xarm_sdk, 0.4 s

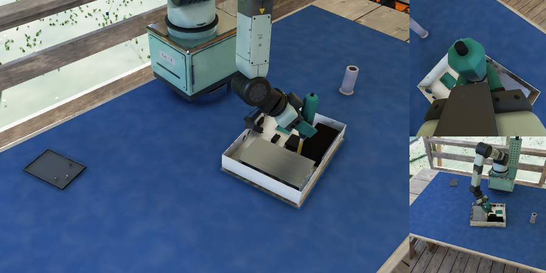R 458 -27 133, 37 64 -67, 87 -50 0, 38. Camera 876 -760 830, -55 49 -68, 67 74 0
arm.set_servo_cartesian([457.9, -26.7, 133.1, 179.7, -48.0, 60.5])
arm.set_gripper_position(347)

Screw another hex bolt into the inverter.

arm.set_servo_cartesian([456.4, -26.9, 139.6, 179.7, -48.2, 60.4])
arm.set_gripper_position(4)
